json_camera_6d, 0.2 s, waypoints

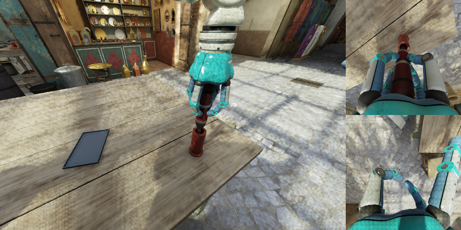R 358 -55 162, 0 80 60, 21 -59 78, 8, tips 0 -11 111, 96 0 109, 0 11 111, -95 0 110. L 76 -15 283, 0 81 59, 70 -42 58, 23, tips 0 18 122, 19 0 122, 0 -18 122, -16 0 122. Base. Head 7 37. Camera 330, 0 -80 -60
{"right": {"position": [0.358, -0.055, 0.162], "rotation": [-0.977, -0.130, 0.169, 0.214, -0.585, 0.782], "gripper": 0.008, "thumb": [0.000, -0.011, 0.111], "index": [0.096, 0.000, 0.109], "middle": [0.000, 0.011, 0.111], "ring": [-0.095, 0.000, 0.110]}, "left": {"position": [0.076, -0.015, 0.283], "rotation": [-0.715, -0.408, 0.568, 0.699, -0.421, 0.577], "gripper": 0.023, "thumb": [0.000, 0.018, 0.122], "index": [0.019, 0.000, 0.122], "middle": [0.000, -0.018, 0.122], "ring": [-0.016, 0.000, 0.122]}, "base": [0.000, 0.000, 0.000], "head": [0.126, 0.640]}

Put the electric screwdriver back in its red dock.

{"right": {"position": [0.358, -0.055, 0.162], "rotation": [-0.977, -0.131, 0.169, 0.214, -0.586, 0.782], "gripper": 0.008, "thumb": [0.000, -0.010, 0.111], "index": [0.096, 0.000, 0.108], "middle": [0.000, 0.011, 0.112], "ring": [-0.096, 0.000, 0.109]}, "left": {"position": [0.076, -0.009, 0.287], "rotation": [-0.715, -0.409, 0.567, 0.699, -0.422, 0.577], "gripper": 0.008, "thumb": [0.001, -0.007, 0.106], "index": [-0.017, 0.004, 0.096], "middle": [0.006, 0.013, 0.101], "ring": [0.014, 0.005, 0.101]}, "base": [0.000, 0.000, 0.000], "head": [0.124, 0.640]}
